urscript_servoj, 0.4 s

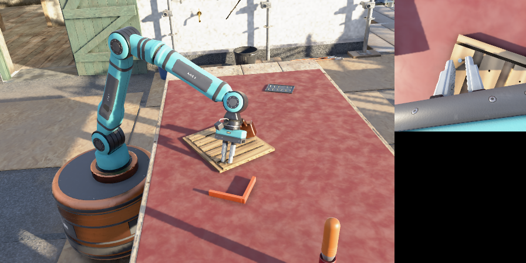R joints 32 20 94 -27 67 -82, 664 -495 33, -21 -37 -90, -87 49 0, 18. Base. Camera 610 -1668 832, -4 87 -49, 100 0 -8
servoj([0.5664, 0.3564, 1.6339, -0.4717, 1.1726, -1.4248])
rq_move(213)
set_base([0.000, 0.000, 0.0000])

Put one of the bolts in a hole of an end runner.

servoj([0.5664, 0.3541, 1.6233, -0.4682, 1.1854, -1.4296])
rq_move(215)
set_base([0.000, 0.000, 0.0001])
